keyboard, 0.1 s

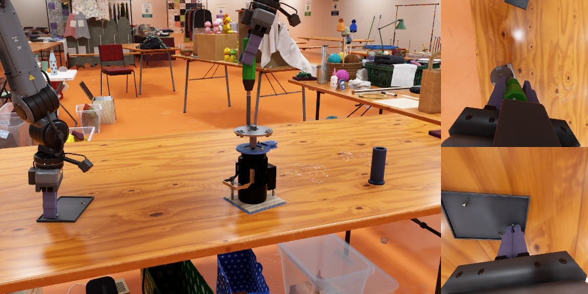R -428 459 973, -11 99 -2, 21 1 -98, 4. L 65 99 1111, -34 94 -3, -8 1 100, 37. Base. Camera 1236, 0 29 96, 100 1 0

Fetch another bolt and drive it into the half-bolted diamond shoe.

R> d1 f1 z3 L> x37
